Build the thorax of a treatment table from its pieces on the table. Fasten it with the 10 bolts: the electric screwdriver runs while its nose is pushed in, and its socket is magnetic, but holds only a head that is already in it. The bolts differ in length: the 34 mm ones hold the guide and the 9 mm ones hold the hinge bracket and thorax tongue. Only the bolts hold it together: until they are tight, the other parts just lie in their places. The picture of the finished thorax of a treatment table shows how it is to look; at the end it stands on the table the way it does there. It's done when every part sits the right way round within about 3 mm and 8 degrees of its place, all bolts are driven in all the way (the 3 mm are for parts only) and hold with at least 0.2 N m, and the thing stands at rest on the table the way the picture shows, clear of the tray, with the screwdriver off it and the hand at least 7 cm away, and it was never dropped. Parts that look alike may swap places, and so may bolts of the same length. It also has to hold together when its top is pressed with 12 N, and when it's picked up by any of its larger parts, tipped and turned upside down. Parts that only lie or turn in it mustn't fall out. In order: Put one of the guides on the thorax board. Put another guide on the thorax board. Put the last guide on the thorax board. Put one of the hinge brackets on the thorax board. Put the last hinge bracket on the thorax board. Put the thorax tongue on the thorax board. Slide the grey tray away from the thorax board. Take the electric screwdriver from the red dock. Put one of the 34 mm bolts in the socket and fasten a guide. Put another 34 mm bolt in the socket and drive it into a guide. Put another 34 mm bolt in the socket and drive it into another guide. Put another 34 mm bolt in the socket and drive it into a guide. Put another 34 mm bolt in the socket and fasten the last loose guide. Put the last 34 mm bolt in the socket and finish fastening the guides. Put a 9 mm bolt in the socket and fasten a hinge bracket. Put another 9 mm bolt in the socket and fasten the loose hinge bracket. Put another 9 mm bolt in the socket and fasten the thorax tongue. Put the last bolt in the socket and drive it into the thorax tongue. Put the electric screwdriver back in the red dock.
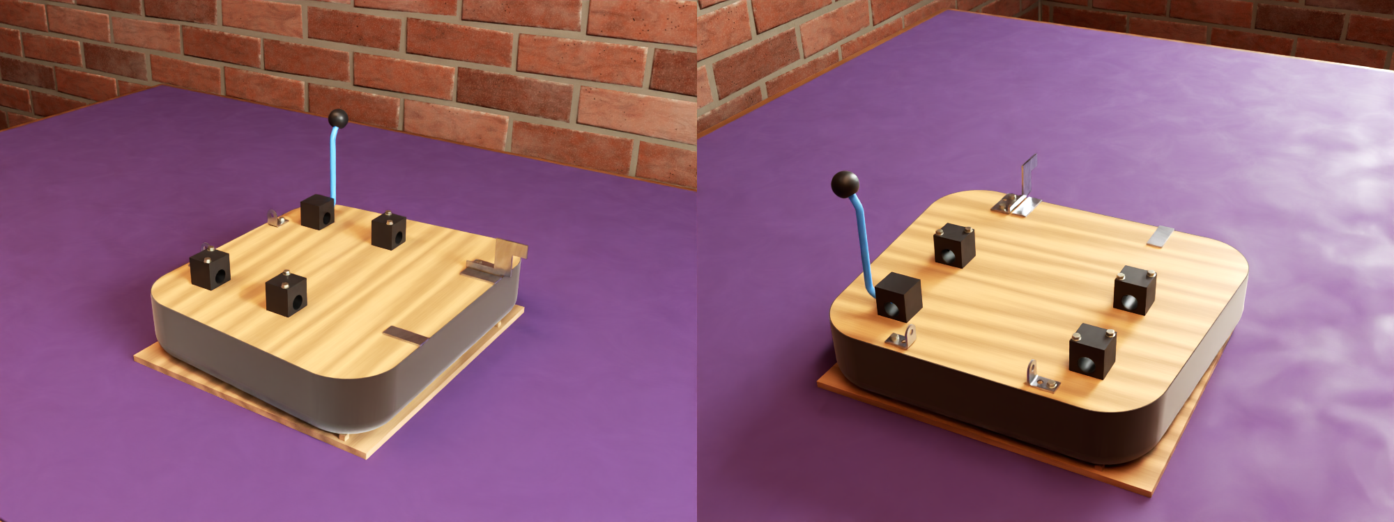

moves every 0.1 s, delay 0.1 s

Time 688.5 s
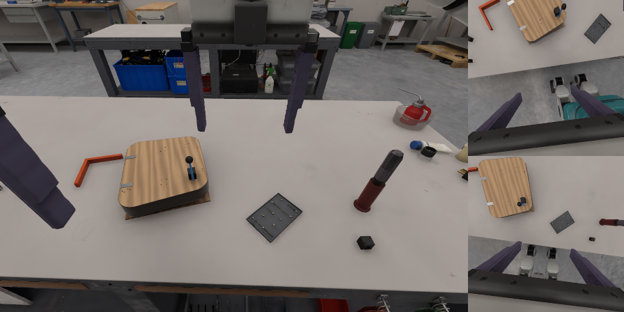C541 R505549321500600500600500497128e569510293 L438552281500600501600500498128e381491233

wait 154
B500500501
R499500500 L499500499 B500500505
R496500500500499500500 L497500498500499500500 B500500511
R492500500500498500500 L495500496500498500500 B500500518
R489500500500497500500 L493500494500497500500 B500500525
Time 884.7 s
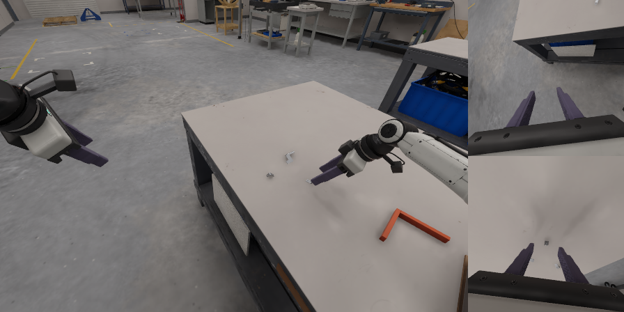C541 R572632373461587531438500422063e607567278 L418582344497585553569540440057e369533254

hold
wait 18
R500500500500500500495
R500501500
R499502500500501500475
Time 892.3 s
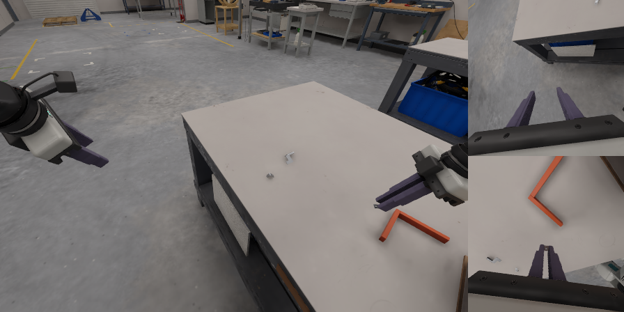C541 R601617328462592509483502402011e634555245 L418582344497585553569540440057e369533254

R528501458498487499500
R529502457498486500500
R530502456498486500500
R530502456498487500500
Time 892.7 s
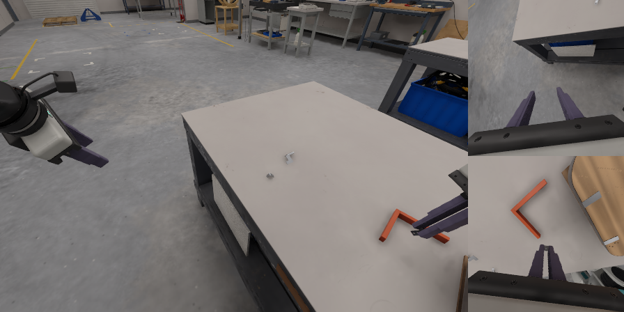C541 R615618308462593499503500400011e637548233 L418582344497585553569540440057e369533254

R530502457498487500500
R531500458499487501500
R531499457499486501500
R530498456498486501500
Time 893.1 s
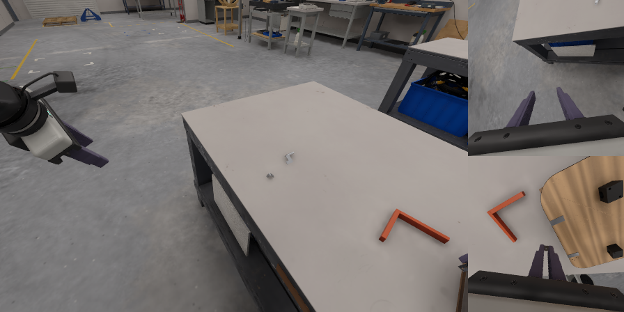C541 R628618289462592490523499403011e638540223 L418582344497585553569540440057e369533254

R528498456498487501500e499489483
R527497458498487502500 Le500501500
R526496459498487502500e499491488
R527497457498487502500
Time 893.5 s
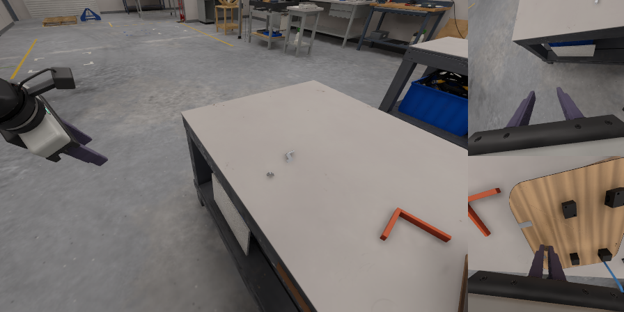C541 R641616270463591480543498410011e638534216 L418581344498585553569540440057e369533254

R528498455498487503500
R529495455498487503500
R529495457498487503500
R527498462498488503500
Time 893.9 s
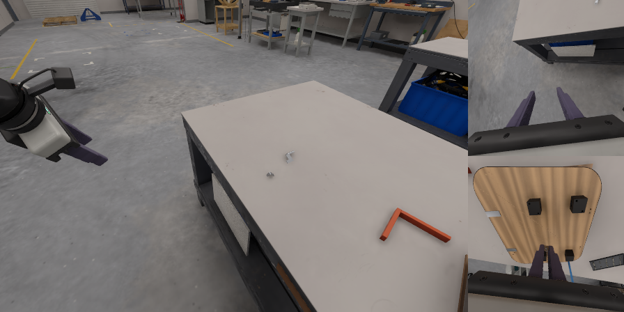C541 R654614250464589471560499420011e637529212 L418581344497585553569540440057e369532254

R523502469499490503500
R516508479499493502500
R509511488499495501500
R504509495
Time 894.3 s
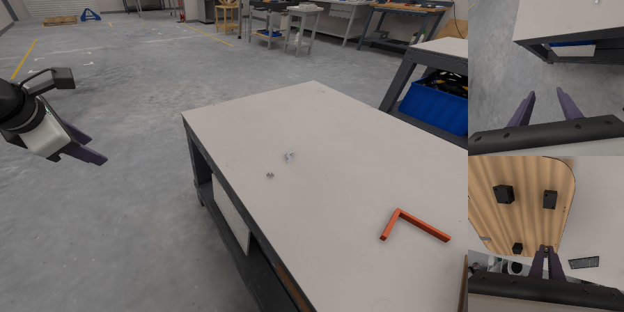C541 R662616238464586465570500428011e637531213 L418581344497585553569540440057e369532254

R502506498
hold
hold
hold
